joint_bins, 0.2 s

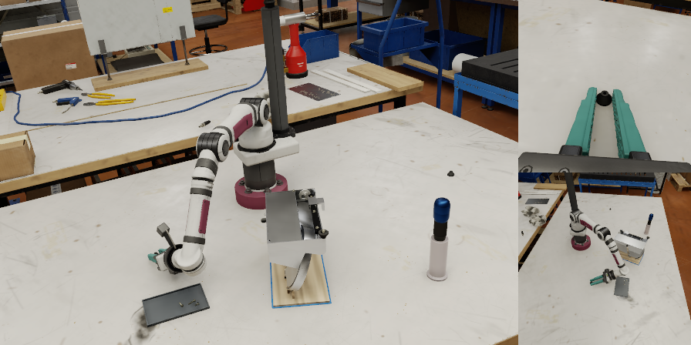R joints 40 80 61 -84 110 -67, 169 -379 13, -88 -24 -41, -26 97 0, 21. Camera 1382 -471 818, -85 29 -45, 37 92 -10

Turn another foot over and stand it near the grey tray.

128 123 132 128 129 126 0
